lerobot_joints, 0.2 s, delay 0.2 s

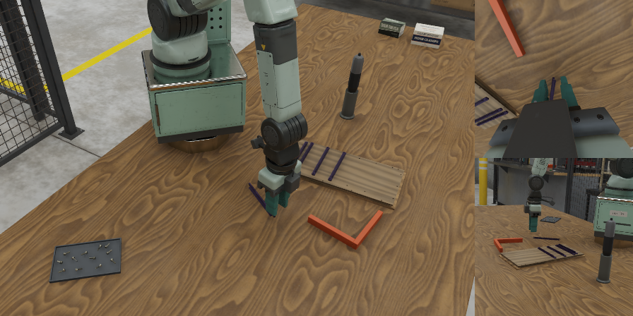R joints -21 51 1 116 -3 13 -6, 389 126 51, 0 0 -100, 51 -86 0, 28. Camera 1068 -148 809, -74 19 -65, 24 97 1
{"j1.pos": -21.1, "j2.pos": 51.1, "j3.pos": 1.0, "j4.pos": 115.6, "j5.pos": -3.1, "j6.pos": 13.2, "j7.pos": -6.1, "grip.pos": 30}

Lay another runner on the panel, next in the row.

{"j1.pos": -22.9, "j2.pos": 52.3, "j3.pos": -1.1, "j4.pos": 114.8, "j5.pos": 4.2, "j6.pos": 12.8, "j7.pos": 3.0, "grip.pos": 30}
